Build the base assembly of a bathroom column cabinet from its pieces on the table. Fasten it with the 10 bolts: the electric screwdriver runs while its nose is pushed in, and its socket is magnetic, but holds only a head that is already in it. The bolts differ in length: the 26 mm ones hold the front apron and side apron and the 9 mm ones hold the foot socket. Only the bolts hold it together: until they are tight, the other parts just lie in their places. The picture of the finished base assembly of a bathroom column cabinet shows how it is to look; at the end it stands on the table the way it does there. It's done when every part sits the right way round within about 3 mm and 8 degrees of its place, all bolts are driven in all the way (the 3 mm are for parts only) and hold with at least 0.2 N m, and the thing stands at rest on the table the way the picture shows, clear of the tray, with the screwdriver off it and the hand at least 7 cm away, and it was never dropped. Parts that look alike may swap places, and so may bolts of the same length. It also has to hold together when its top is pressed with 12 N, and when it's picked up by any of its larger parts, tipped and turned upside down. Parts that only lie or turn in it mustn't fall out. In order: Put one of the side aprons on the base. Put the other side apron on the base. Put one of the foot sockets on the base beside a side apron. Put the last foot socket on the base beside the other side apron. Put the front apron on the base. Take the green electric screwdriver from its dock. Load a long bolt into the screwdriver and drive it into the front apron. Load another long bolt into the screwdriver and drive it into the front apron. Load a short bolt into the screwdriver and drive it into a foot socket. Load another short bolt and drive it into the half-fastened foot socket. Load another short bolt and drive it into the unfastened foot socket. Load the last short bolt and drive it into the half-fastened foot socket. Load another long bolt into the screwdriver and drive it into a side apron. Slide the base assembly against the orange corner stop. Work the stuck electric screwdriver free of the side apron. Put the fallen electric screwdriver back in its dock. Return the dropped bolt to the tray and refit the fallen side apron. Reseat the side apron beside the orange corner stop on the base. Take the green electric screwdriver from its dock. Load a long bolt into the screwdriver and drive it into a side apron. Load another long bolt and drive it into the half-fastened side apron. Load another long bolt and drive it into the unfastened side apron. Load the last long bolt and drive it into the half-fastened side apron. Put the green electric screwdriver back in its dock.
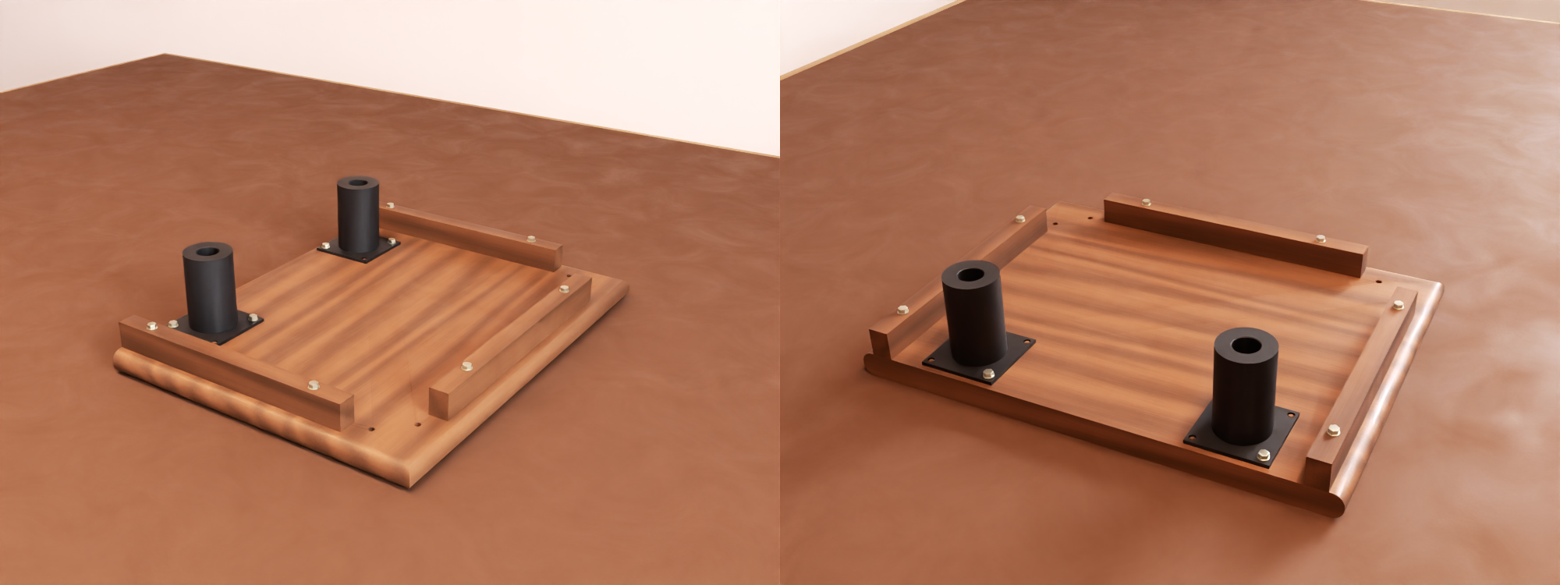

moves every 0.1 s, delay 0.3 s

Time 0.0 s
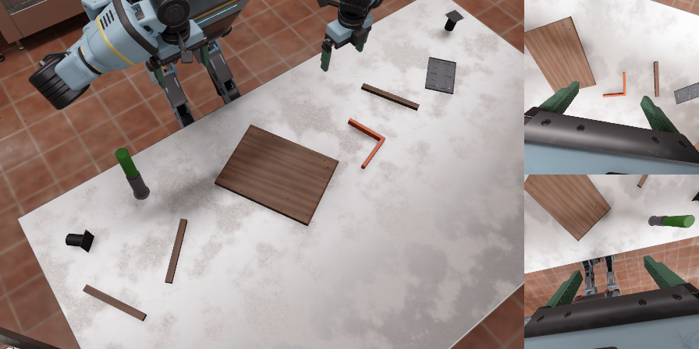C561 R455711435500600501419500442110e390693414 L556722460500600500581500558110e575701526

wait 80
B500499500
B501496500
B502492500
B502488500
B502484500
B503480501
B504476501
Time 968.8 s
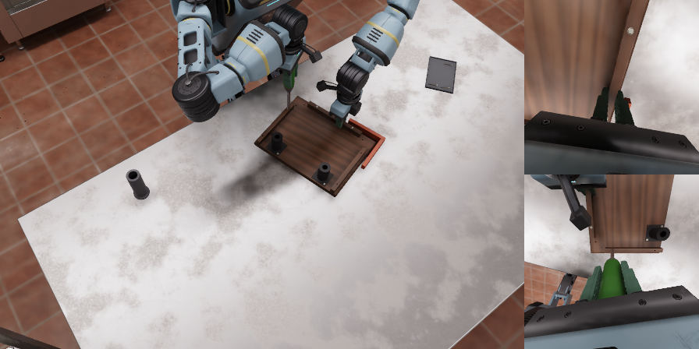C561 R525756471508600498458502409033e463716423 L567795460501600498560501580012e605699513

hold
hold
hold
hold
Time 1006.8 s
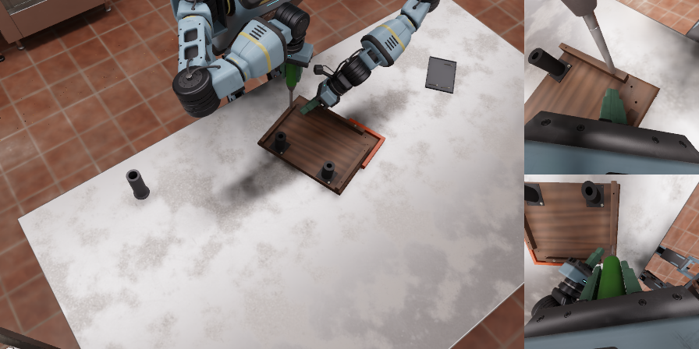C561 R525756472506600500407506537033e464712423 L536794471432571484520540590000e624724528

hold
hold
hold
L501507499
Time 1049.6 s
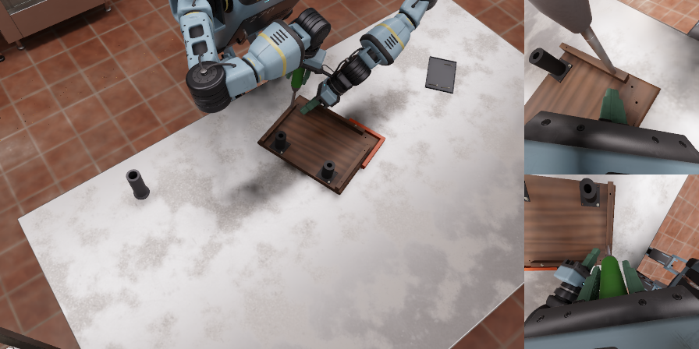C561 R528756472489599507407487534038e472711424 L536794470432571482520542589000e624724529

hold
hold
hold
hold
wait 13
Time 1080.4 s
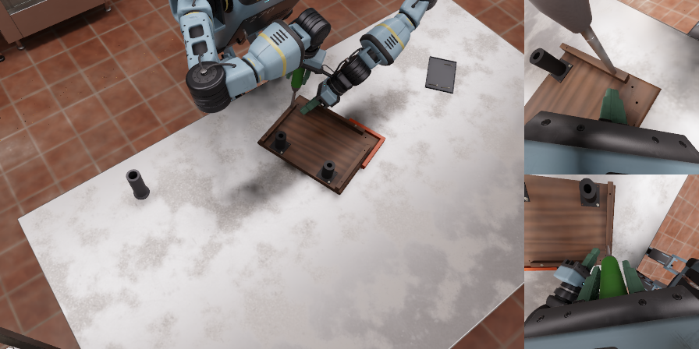C561 R529756472489599507407487534038e472711424 L536794470432571482519542589000e624724529

hold
hold
hold
hold
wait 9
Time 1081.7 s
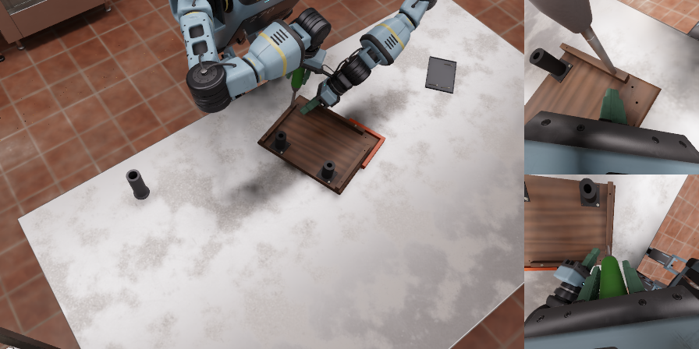C561 R528756472489599507407487534038e472711424 L536794470432571482519542589000e624724529

hold
hold
hold
hold
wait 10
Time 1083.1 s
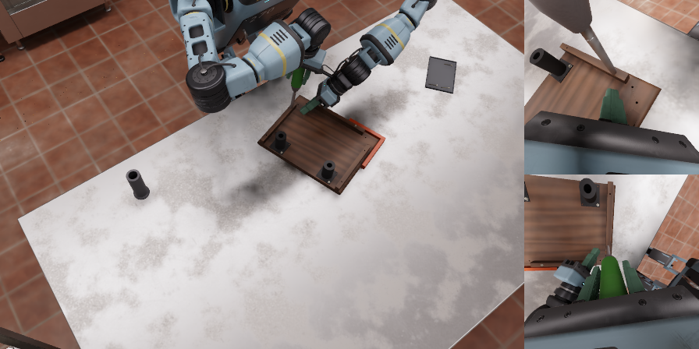C561 R528756472489599507407487534038e472711424 L536794470432571482519542589000e624724529

hold
hold
hold
hold
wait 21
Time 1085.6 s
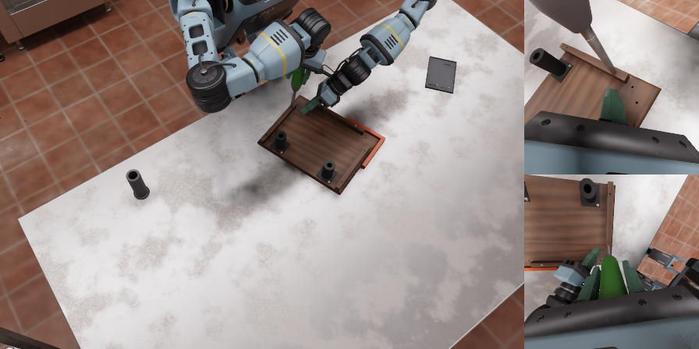C561 R529756472489599507407487534038e472711424 L536794470432571482519542589000e624724529

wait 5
L500523500
L500524500
L500525500503500498500
hold
hold
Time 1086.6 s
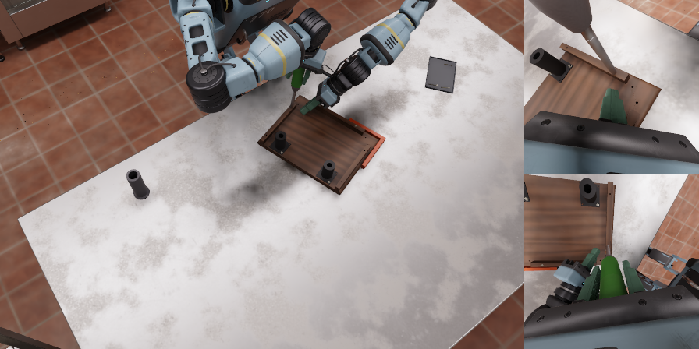C561 R528756472489599507407487534038e472711424 L536794470432571482519542589000e624725529

hold
hold
hold
hold
hold
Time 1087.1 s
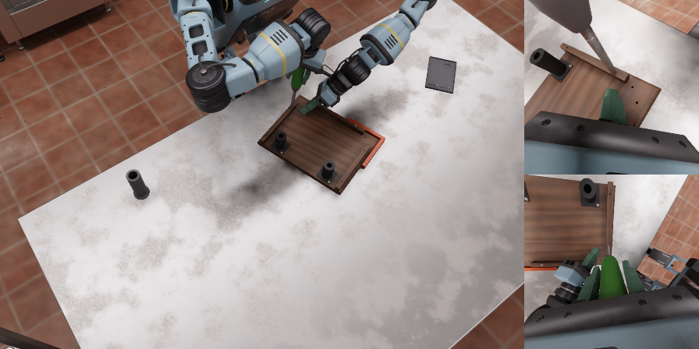C561 R528756472489599507407487534038e472711424 L536794470432571481519542589000e624725529

R513503492
hold
R514503492
R515503493
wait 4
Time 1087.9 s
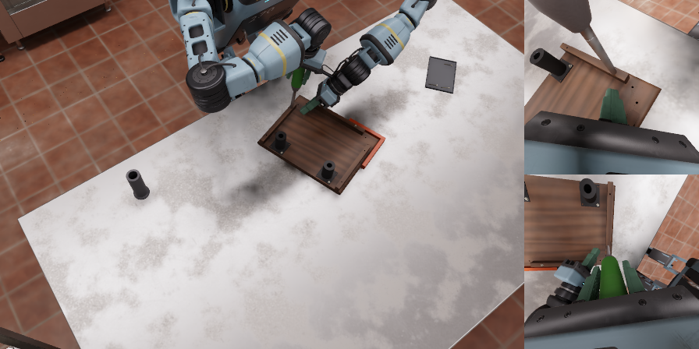C561 R529756472489599507407487534038e472711424 L536794470432571481519542589000e624724529

R514503492
hold
hold
hold
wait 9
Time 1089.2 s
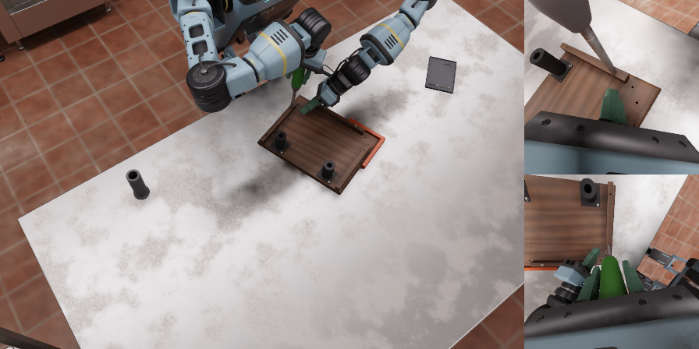C561 R529756472489599507407487534038e472711424 L536794470432571481519542589000e624724529

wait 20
R515503492
R515503492503502510500
R516503491
hold
hold
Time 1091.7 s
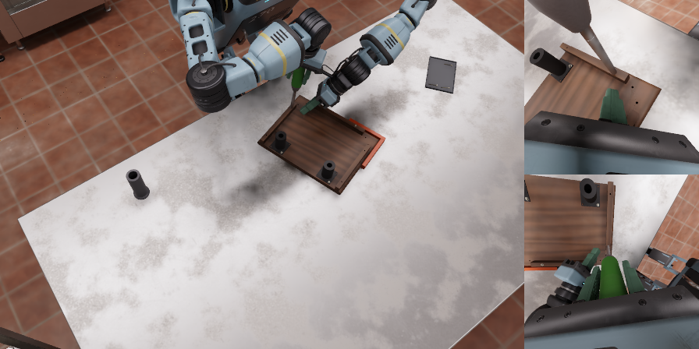C561 R529756472489599507407487534038e473711424 L536794470432571481519542589000e624724529

hold
hold
hold
hold
hold
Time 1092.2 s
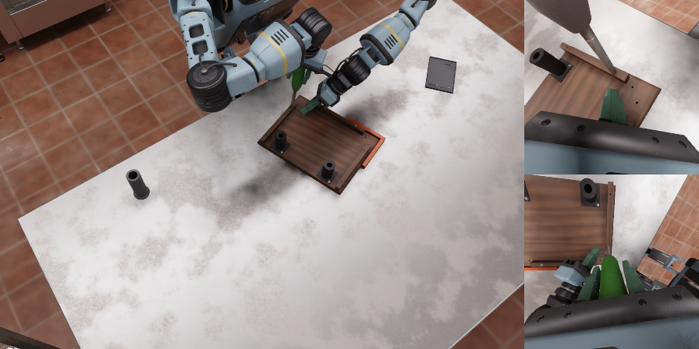C561 R529756472488599507407487534038e473711425 L536794470432571481519542589000e624724529

hold
hold
hold
hold
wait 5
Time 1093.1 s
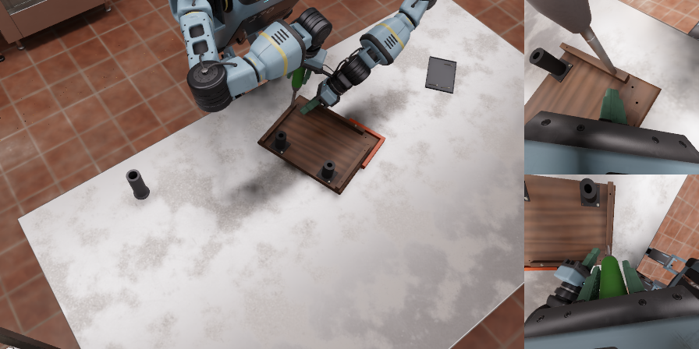C561 R529756472488599507407486534038e473711425 L536794470432571481519542589000e624724529

hold
hold
hold
hold
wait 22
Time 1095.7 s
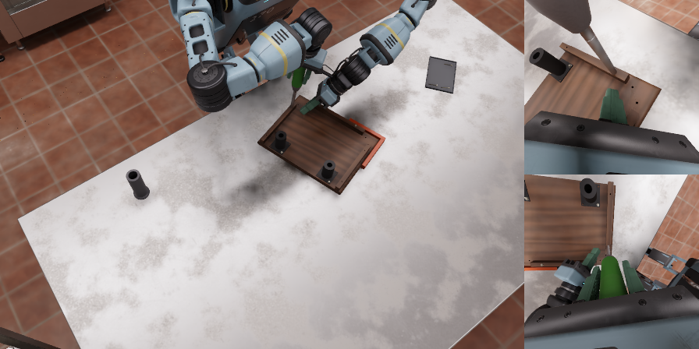C561 R529756472488599507407487534038e473711425 L536794470432571481519542589000e624724529

hold
hold
hold
hold
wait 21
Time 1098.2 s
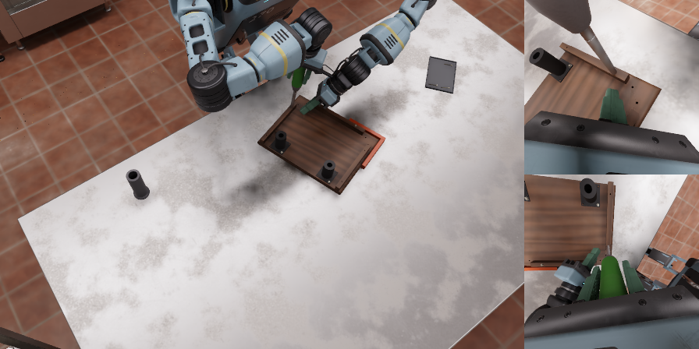C561 R529756472488599507407487534038e473711425 L536794470432571481519542589000e624724529

hold
hold
hold
hold
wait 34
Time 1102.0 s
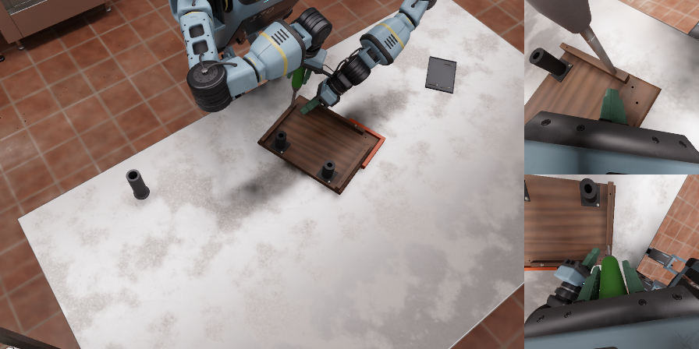C561 R529756472488599507407487534038e473711425 L536794470432571481519542589000e624724529

hold
hold
hold
hold
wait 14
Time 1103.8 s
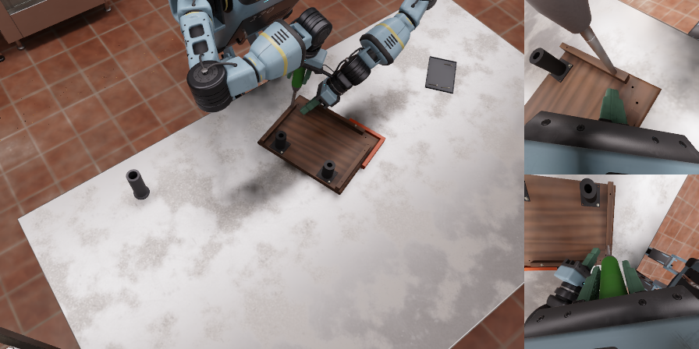C561 R529756472488599507407487534038e473711425 L536794470432571481519542589000e624724529

hold
hold
hold
hold
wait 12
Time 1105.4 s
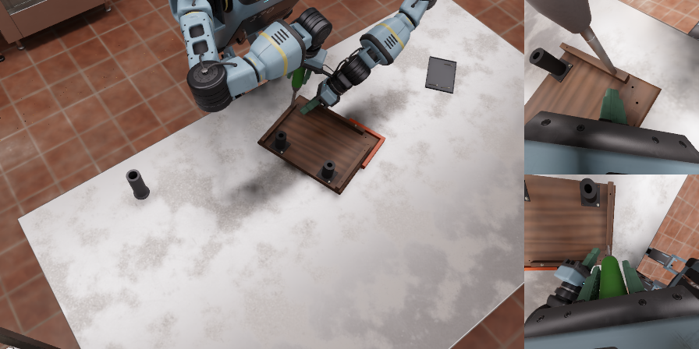C561 R529756472488599507407487534038e473711425 L536794470432571481519542589000e624724529

hold
hold
hold
hold
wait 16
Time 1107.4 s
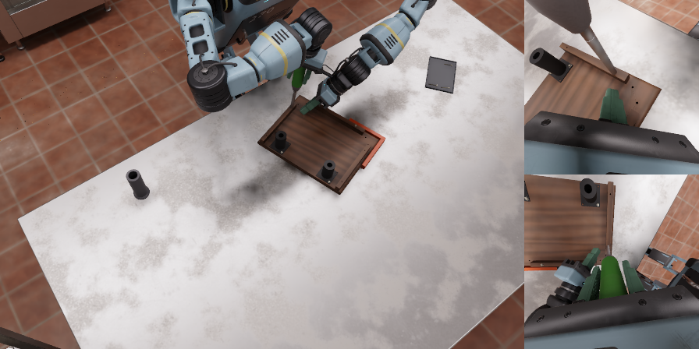C561 R529756472488599507407487534038e473711425 L536794470432571481519542589000e624724529

hold
hold
hold
hold
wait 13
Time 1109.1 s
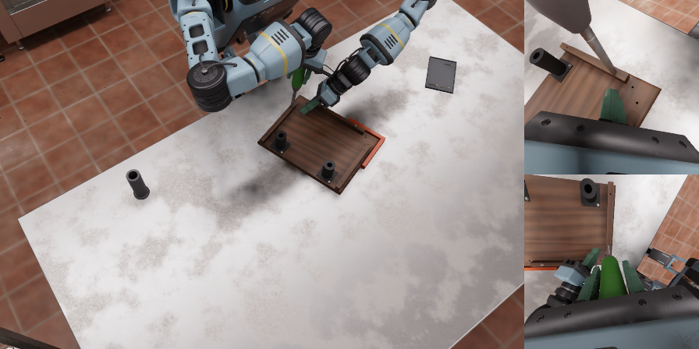C561 R529756472488599507407487534038e473711425 L536794470432571481519542589000e624724529

hold
hold
hold
hold
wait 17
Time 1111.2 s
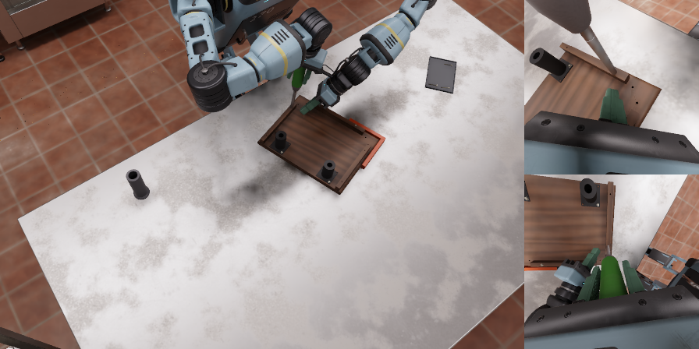C561 R529756472488599507407487534038e473711425 L536794470432571481519542589000e624724529

hold
hold
hold
hold
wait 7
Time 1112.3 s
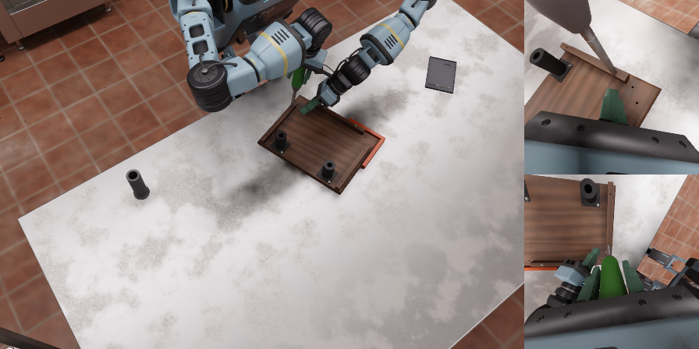C561 R529756472488599507407487534038e473711425 L536794470432571481519542589000e624724529

hold
R515503491
hold
hold
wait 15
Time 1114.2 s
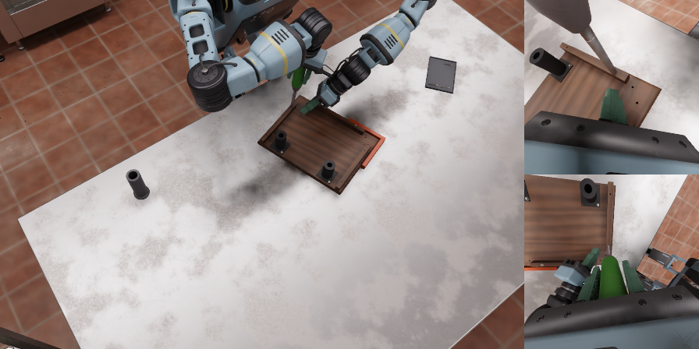C561 R529756472488599507407487534038e473711425 L536794470432571481519542589000e624724529

R513502491503503508500
R512502492503502507500
R511502493502502506500
R510502493502502505500
R509502494502502505500
R507502494501502505500
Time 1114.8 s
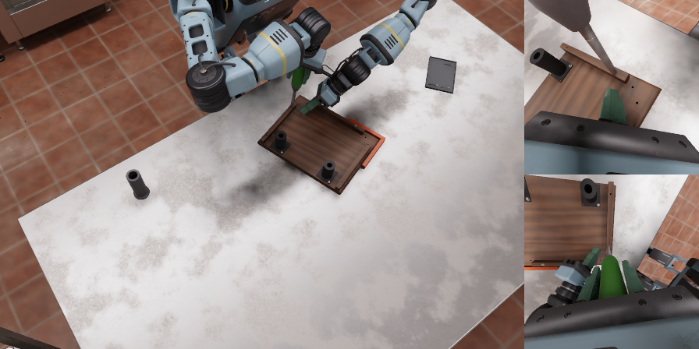C561 R529756472490599506407489534037e472711424 L536794470432571481519542589000e624724529

R506501495501501505500
R505501495501501505500
R504501495501501504500
R503501496501501504500
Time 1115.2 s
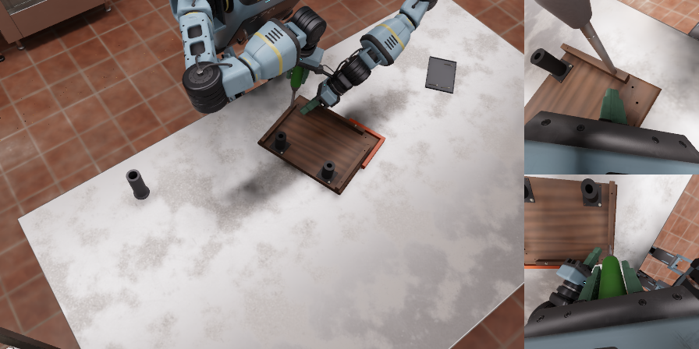C561 R528756472494600505407493535035e470711424 L536794470432570482519542589000e624725529

R502502497501501504500
R501501498501501504500
R500500498501501504500
R499500499501501504500
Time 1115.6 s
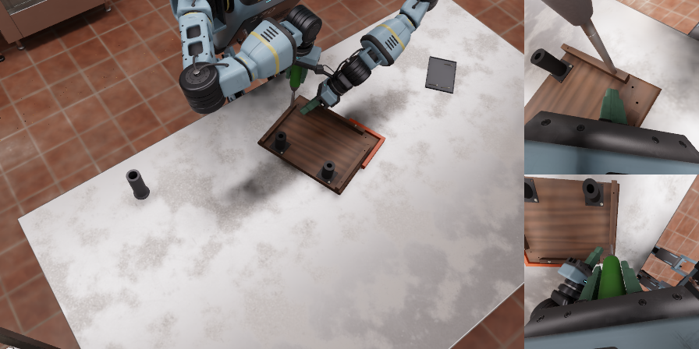C561 R528756472499600503407498535033e467711424 L536794470431570482519542589000e624725529

R498500499501500503500
R498500499501500502500
R497500499500500502500
R496500499500500501500
